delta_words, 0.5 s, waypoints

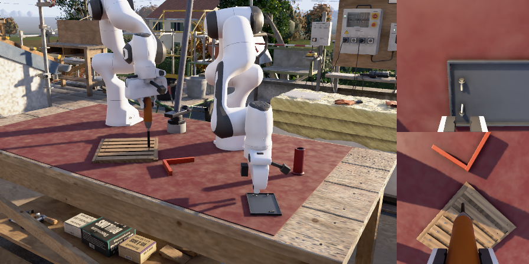R -207 350 1610, 5 100 -5, -68 0 -73, 34. L 197 547 1223, 0 100 -1, -2 -1 -100, 16. Camera 1341, 0 28 96, 100 -1 0

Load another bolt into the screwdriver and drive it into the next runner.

R left 3 down 10 away 6 close 10 L down 14 near 5 tipaway 0
